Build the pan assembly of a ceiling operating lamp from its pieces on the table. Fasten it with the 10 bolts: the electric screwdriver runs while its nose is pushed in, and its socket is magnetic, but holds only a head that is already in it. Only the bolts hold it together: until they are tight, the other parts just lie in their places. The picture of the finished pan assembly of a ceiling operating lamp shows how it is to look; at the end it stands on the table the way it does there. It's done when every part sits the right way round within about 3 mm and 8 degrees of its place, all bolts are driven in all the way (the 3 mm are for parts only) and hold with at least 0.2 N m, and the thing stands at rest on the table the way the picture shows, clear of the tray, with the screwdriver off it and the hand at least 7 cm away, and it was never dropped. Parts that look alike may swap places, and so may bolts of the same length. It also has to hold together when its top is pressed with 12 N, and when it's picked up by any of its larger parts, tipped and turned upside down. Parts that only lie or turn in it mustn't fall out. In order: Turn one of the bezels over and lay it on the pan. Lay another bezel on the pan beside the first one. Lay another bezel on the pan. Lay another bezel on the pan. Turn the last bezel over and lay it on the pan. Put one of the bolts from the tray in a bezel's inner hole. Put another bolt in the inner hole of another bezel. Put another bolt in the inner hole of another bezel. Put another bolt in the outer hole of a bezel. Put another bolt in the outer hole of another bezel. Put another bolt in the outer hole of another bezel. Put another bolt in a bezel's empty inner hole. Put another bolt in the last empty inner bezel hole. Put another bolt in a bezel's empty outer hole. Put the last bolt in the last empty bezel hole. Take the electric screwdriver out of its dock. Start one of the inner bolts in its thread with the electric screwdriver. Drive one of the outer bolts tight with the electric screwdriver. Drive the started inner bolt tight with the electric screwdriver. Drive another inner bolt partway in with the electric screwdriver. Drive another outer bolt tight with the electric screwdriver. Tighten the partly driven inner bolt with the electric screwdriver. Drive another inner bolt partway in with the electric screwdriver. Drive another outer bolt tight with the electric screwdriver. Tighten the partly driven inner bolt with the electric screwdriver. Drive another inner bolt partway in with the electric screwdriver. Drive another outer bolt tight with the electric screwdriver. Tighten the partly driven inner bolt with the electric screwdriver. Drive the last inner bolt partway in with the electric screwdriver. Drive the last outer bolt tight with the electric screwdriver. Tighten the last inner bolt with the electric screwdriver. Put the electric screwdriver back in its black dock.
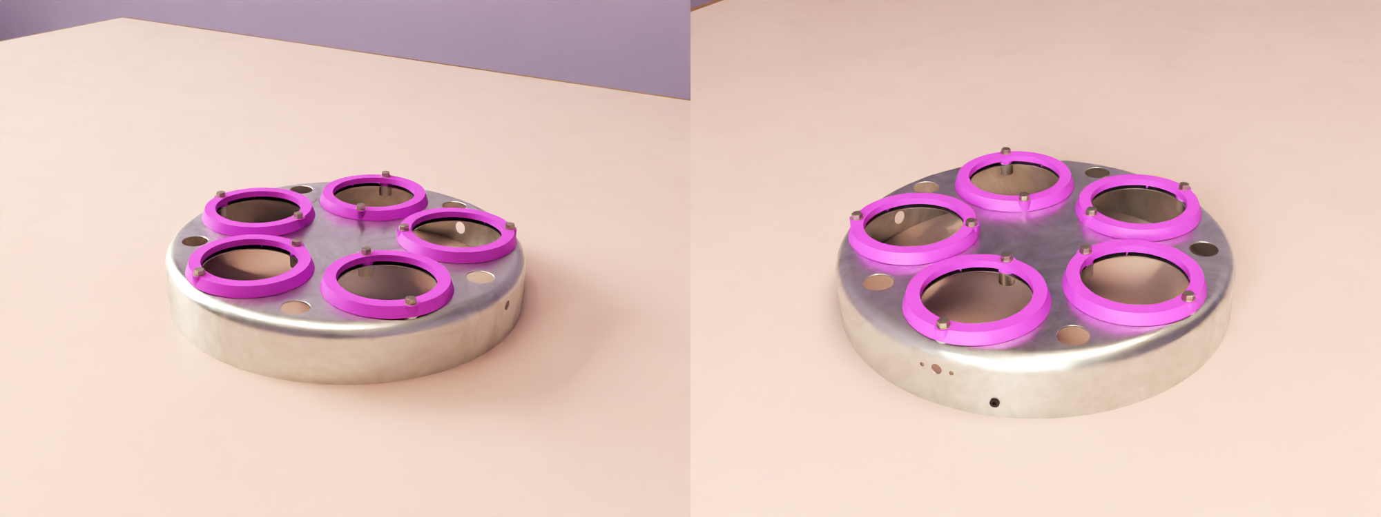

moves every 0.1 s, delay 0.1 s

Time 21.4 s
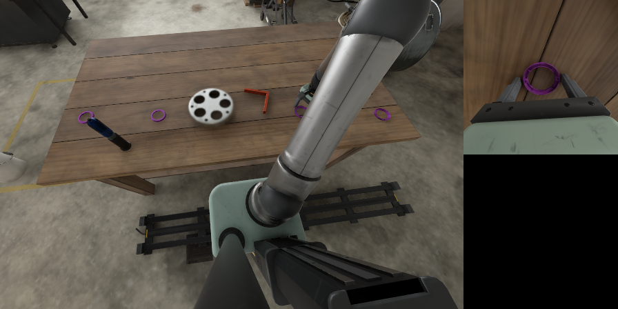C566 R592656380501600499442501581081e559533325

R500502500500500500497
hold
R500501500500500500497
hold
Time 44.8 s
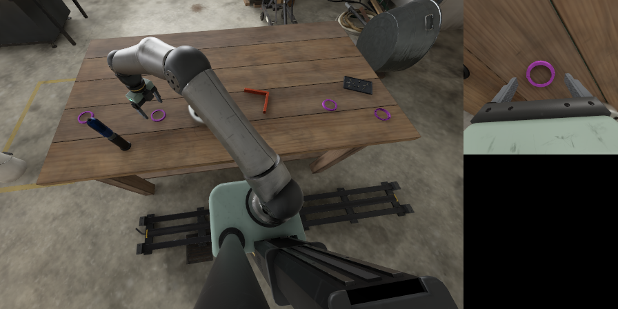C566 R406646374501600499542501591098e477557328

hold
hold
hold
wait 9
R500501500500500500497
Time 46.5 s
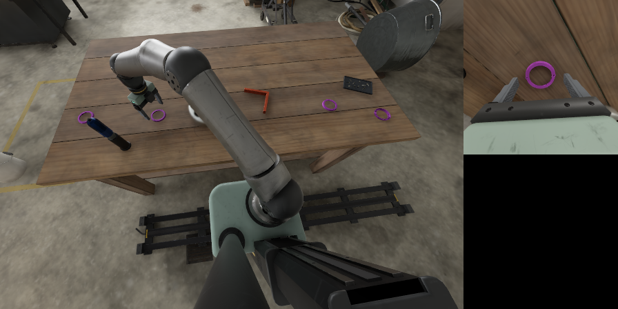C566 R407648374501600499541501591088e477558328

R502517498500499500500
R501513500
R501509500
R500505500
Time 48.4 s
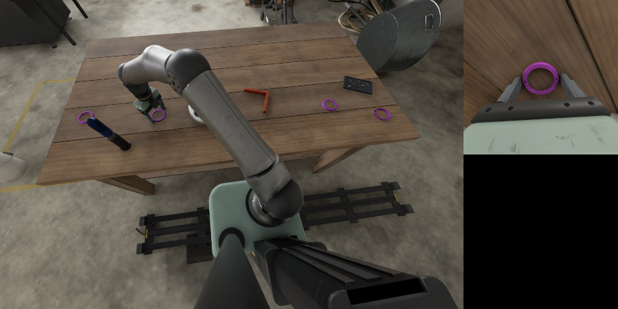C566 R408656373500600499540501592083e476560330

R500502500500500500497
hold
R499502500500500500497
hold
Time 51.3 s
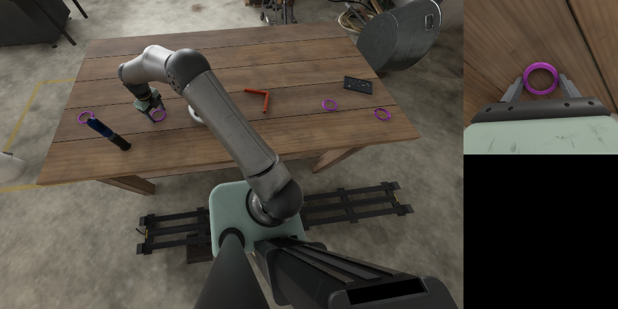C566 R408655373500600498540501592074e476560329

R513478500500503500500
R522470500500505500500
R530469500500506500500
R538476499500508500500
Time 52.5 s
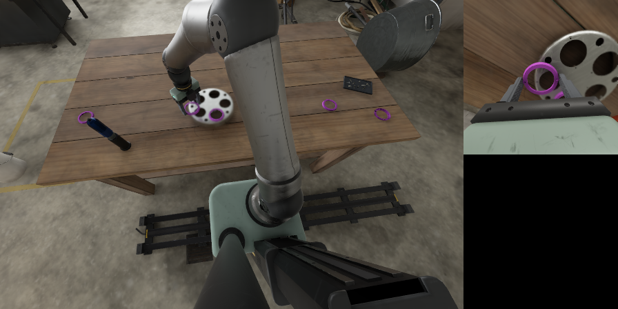C566 R455641371499600499569501573074e504530319

R515512500
R505510500
R501506500
hold
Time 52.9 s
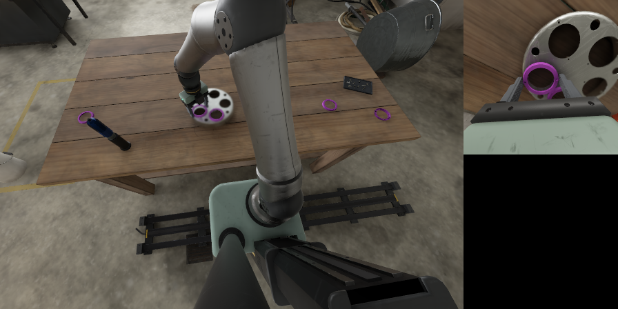C566 R461645371500600499571501570074e507530319

hold
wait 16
R500502501
R501504502500501500500
R501505502
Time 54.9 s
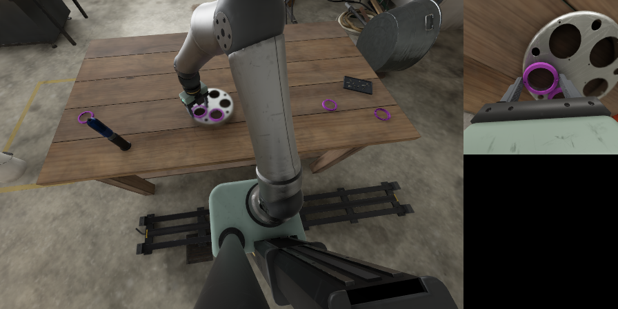C566 R461645371500600499571501570074e506530319

R500504500
R500503500
hold
hold
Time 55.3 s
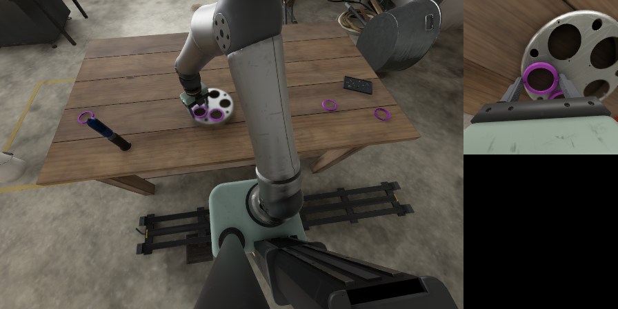C566 R461647372500600499572501570074e506531320

hold
R500502500500500500500
hold
hold
hold
hold
hold
hold
hold
hold
hold
hold
hold
hold
hold
hold
hold
hold
R500501500
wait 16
R500501499
hold
hold
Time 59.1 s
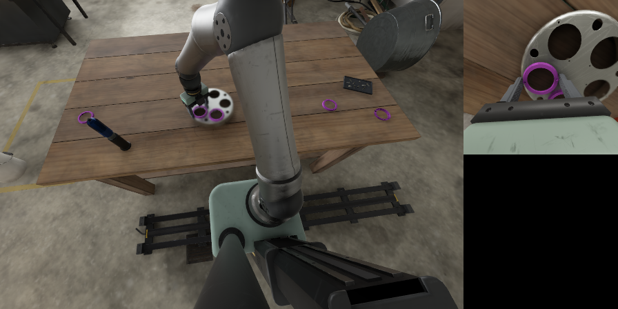C566 R461647372500600499572501569074e506531320

hold
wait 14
R500501500500500500512
hold
hold
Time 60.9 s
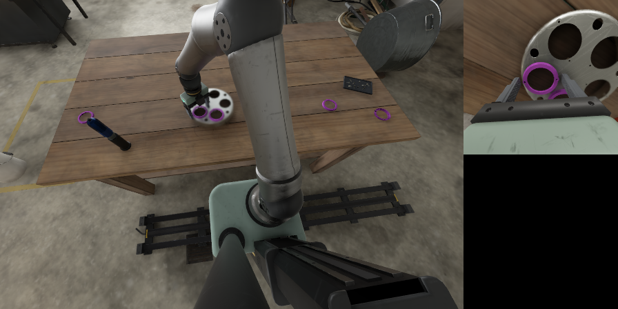C566 R461647372500600499572501569086e506531320

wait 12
R500500499
R500499499
R501493500
R503486500500500500505
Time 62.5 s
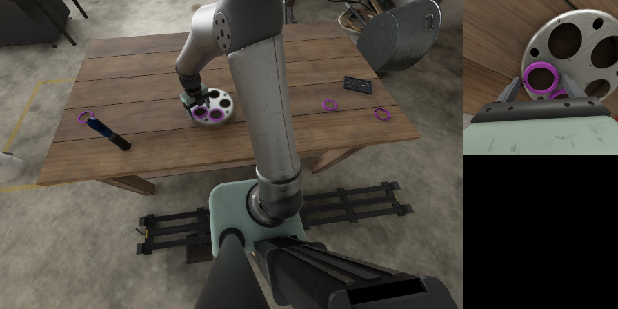C566 R461647371500600499572501569086e507530319

R511481501500498500500
R522479503500496500500
R534483505500494500500
R544488505500492500503
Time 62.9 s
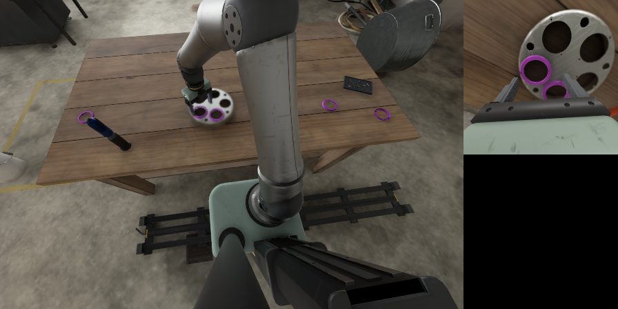C566 R468638372500600499569501572091e513526315

R550492505499491500500
R551493505500490500503
R550494506500490500500
R550494506500490499500
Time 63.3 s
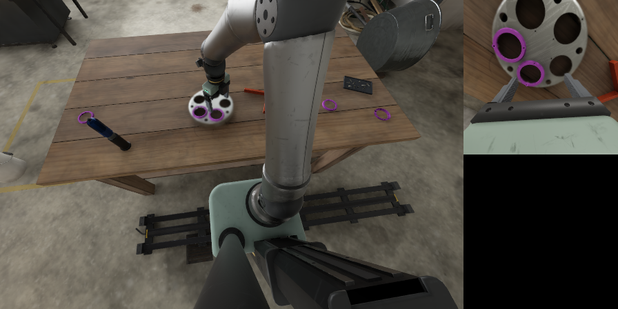C566 R487635374499600499559501580097e522522312

R551496507500490499500
R550498508500491500500
R550499508500491500500
R549501507500490499500
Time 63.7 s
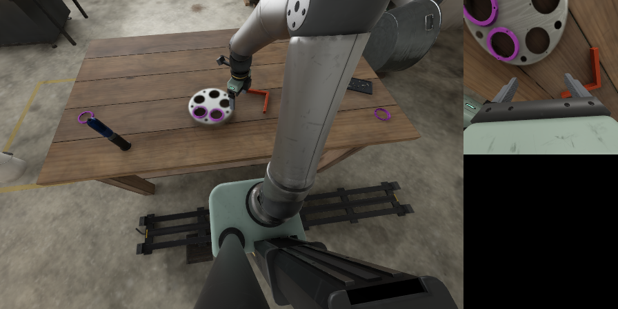C566 R510633377500600499547501588097e530521310

R550501506500490499500
R551501507500491500500
R552501505500491500500
R553501503500490500500
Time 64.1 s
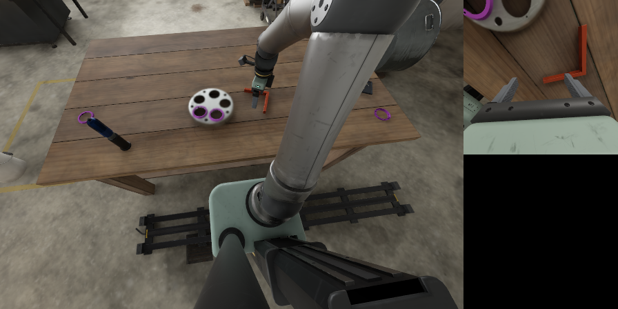C566 R532633380500600499533501594097e538521310

R553500504500490500500
R552500507500491499500
R552500508500491499500
R552500507500490500500
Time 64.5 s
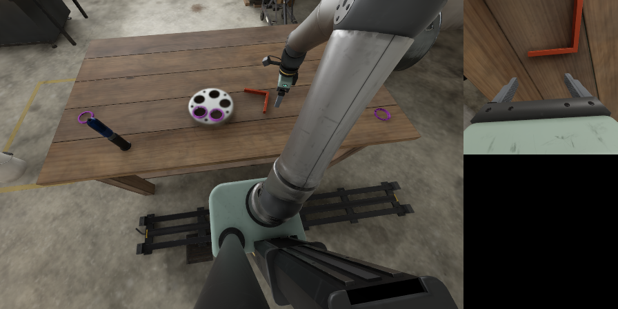C566 R559634383501600499517501599097e549523313

R552501507500490500500
R551500507500490500500
R551500506500491500500
R551504505500491499500
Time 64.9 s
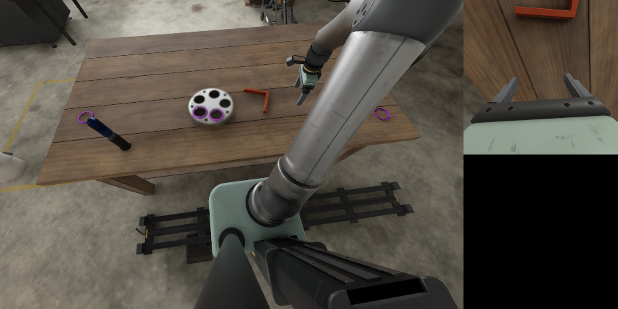C566 R583634386500600498501502600097e559528316

R551506506501490499500
R551507507501490500500
R551507506500491500500
R549508505500491499500
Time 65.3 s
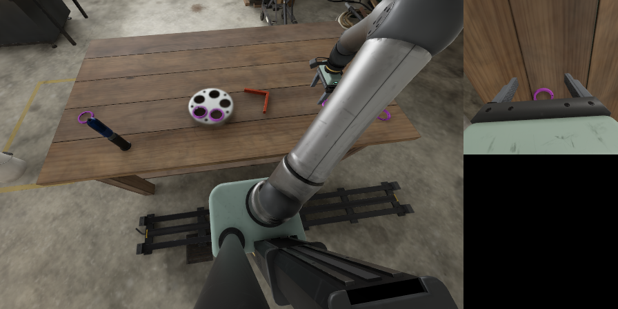C566 R606636389501600499487501599097e572535320

R546509504500491499500
R542511503500492500500
R532514503501494500500
R519517502501497500500
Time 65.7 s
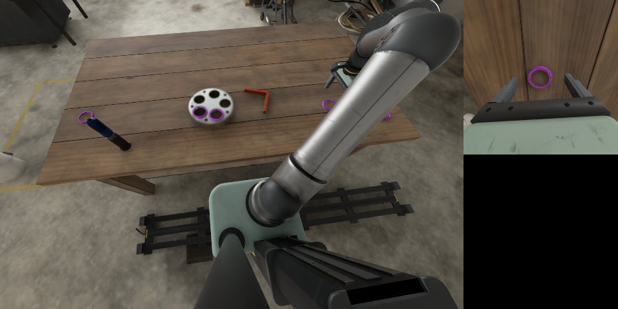C566 R623640390501600498475502597097e580543323

R508515501
R503510500
R501504500500500499500
hold
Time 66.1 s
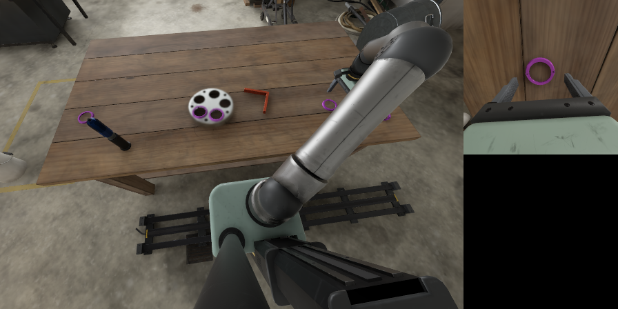C566 R629646391501600499472501596097e584547324

hold
hold
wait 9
R500500500500500500503
R500502500
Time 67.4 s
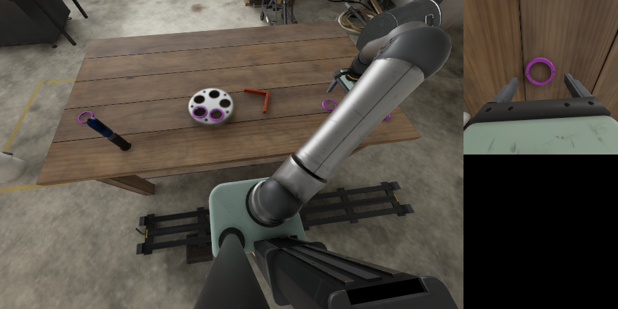C566 R629646391502600499472501596099e584547325

R500506500500500500488
R500512499
R500518499
R500518499
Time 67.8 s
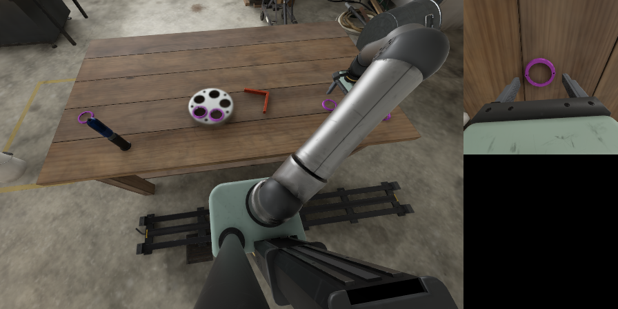C566 R629649391501600499472501596088e585548325

R500514500
R500510500
R500506500
R500502499
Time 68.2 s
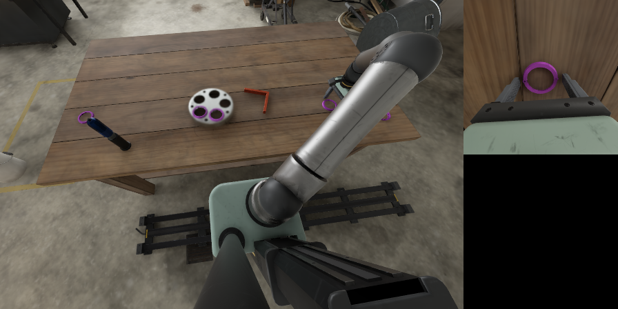C566 R629656391501600499472501596088e586551327

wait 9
R500502499500500500497
hold
hold
R500502500500500500497
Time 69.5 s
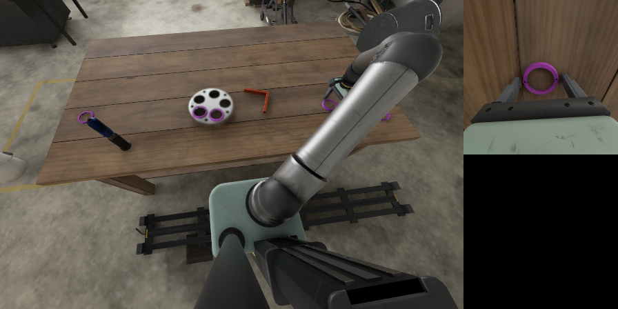C566 R629656390502600499472501596085e586551327

hold
R500502500500500500497
hold
R500502500500500500497
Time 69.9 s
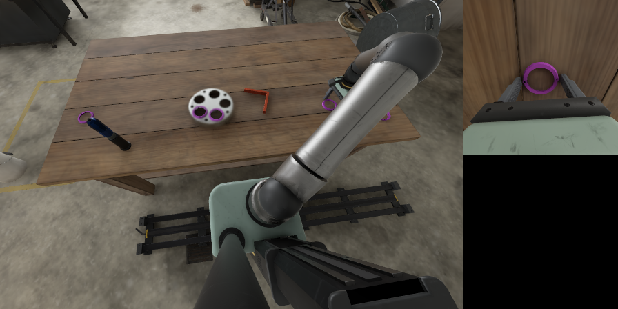C566 R629656391502600499472501596081e586551327

hold
R500502500500500500497
hold
R500502500500500500497
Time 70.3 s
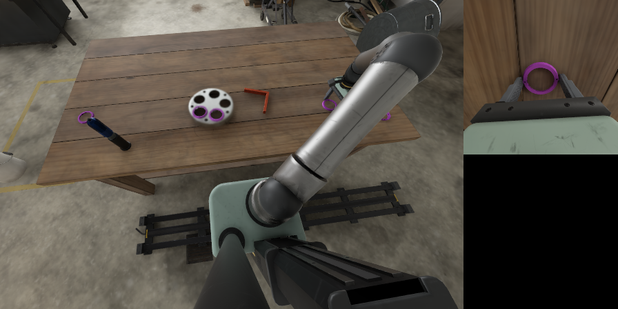C566 R629656391502600499472501596076e586551327

hold
R500502500500500500497
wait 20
R500499499
R498494499
R492484500500503500500
